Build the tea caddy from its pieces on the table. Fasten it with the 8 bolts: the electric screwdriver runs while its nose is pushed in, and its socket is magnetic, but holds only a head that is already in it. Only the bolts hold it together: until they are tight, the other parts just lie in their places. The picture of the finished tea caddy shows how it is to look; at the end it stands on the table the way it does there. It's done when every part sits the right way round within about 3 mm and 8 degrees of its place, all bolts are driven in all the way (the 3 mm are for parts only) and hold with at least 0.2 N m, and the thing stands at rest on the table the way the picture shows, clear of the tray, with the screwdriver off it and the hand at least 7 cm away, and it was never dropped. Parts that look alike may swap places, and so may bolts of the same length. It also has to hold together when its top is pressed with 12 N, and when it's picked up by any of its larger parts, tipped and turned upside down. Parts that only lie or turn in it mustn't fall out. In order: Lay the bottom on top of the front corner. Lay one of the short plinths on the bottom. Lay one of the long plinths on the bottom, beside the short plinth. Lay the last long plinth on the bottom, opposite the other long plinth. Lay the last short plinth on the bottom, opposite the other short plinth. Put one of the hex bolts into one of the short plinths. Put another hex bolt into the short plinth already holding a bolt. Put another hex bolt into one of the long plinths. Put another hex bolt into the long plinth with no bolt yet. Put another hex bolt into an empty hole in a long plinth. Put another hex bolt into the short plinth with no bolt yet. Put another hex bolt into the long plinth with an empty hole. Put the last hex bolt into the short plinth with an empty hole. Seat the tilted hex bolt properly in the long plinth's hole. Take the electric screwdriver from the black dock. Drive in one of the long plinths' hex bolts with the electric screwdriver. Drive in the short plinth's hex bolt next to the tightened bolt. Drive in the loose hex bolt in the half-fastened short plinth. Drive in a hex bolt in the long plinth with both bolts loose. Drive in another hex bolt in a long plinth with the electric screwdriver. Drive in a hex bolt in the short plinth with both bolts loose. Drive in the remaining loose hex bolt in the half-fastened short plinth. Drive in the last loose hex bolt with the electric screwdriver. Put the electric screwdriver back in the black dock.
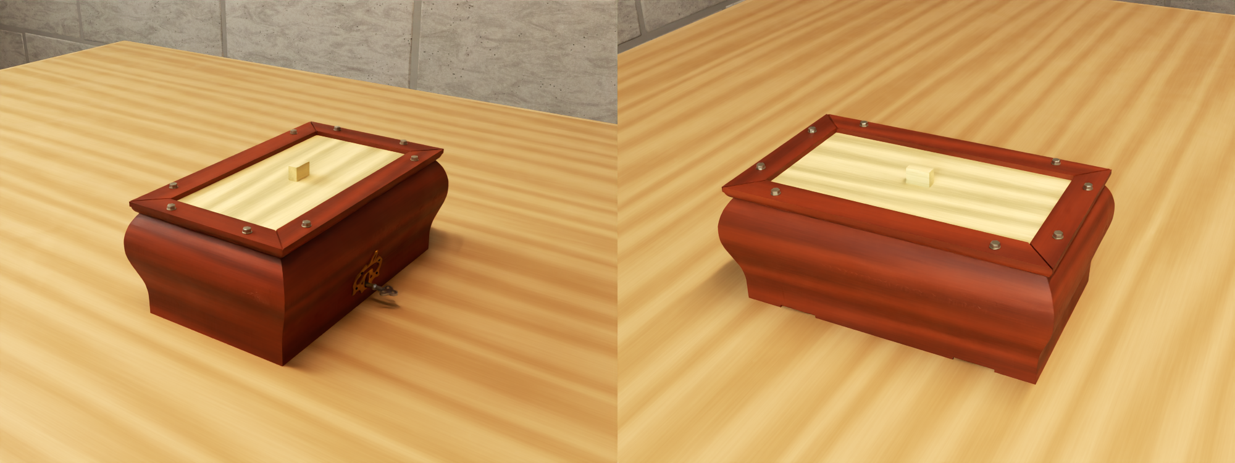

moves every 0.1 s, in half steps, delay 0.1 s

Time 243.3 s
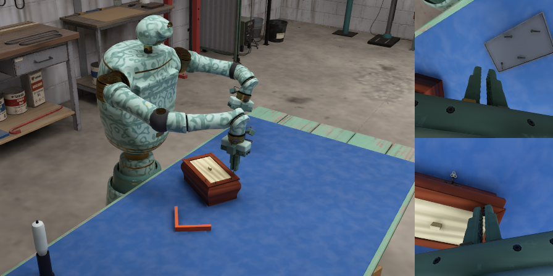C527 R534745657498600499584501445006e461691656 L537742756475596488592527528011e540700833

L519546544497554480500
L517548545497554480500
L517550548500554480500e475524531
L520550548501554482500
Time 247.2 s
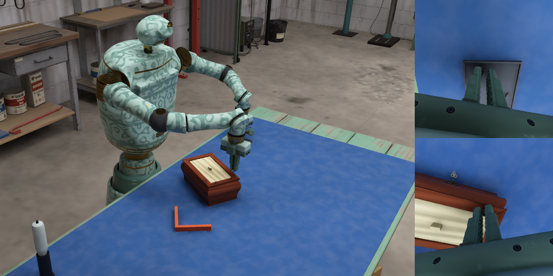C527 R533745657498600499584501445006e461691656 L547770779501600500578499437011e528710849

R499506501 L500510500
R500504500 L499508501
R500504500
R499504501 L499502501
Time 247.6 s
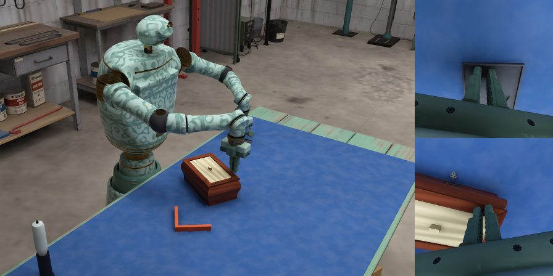C527 R533746657498600499584501445006e461692656 L547772779501600500577499437011e528711848

L500504500
R499502499 L500504500
R499504499
R500504500
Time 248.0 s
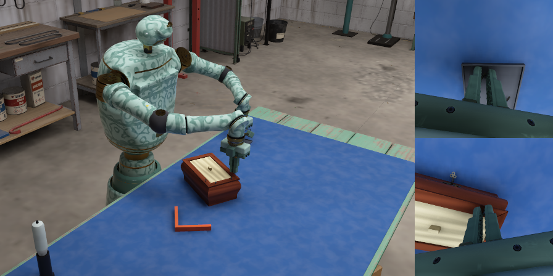C527 R533747657499600499584501445006e461692656 L547773779501600500577499437010e528711849

R501504499
hold
R500502500
R499504501
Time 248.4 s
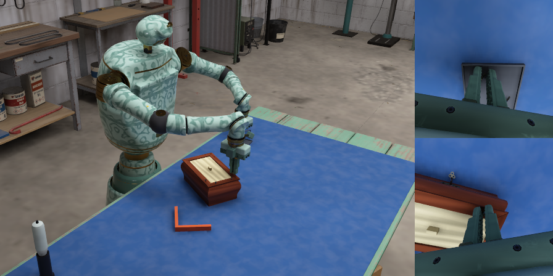C527 R533748657498600499584501445006e461693656 L547773779501600500578499437010e528711849

hold
R500504500
hold
hold
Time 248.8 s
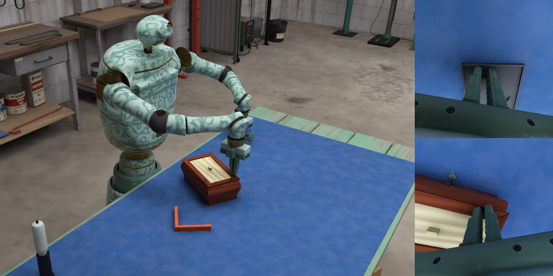C527 R533748657499600499584501445006e461693656 L547773779501600500578499437010e528711849

hold
hold
hold
hold
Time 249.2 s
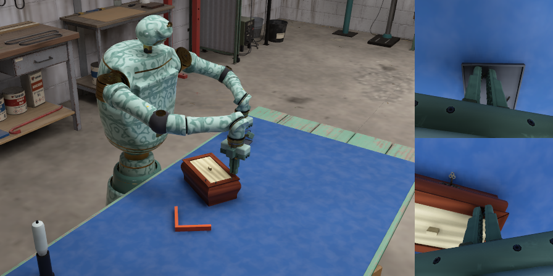C527 R533748657499600499584501445006e461693656 L547773779501600500578499437010e528711849

L500502500500500500497
R500504500
hold
R500502500 L500502500500500500497
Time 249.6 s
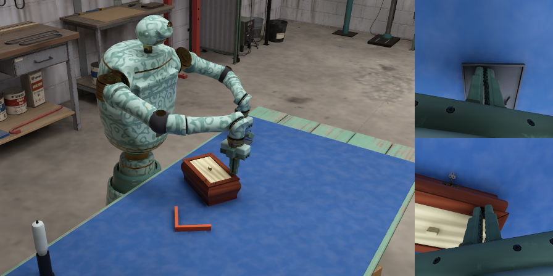C527 R533748657499600499584501445006e461693656 L547773779501600500577499437005e528711849

L500504500
hold
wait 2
L500504500500500500506
hold
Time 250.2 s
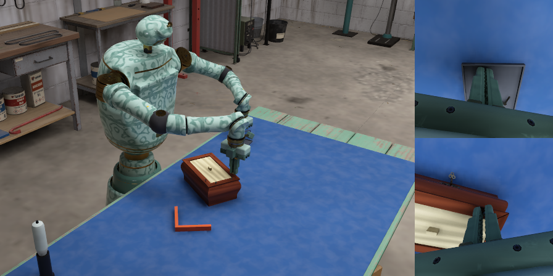C527 R533748657499600499584501445006e461693656 L547773779501600500577499437002e528711849

hold
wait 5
Re499544513 Le510480501
hold
R499504499
